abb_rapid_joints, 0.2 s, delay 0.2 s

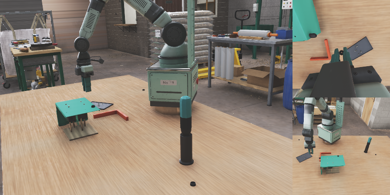R joints -17 42 6 112 -9 27 -22, 413 141 133, 0 0 -100, 80 -61 0, 15. Camera -294 1335 479, 30 -91 -29, -95 -30 -5
MoveAbsJ [-17.4,41.5,6.4,112.1,-9.5,26.8,-22.0], vmax, fine, tool0;
g_MoveTo 15.1;

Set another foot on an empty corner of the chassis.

MoveAbsJ [-27.0,39.4,9.1,110.0,-11.4,31.4,-20.1], vmax, fine, tool0;
g_MoveTo 13.1;
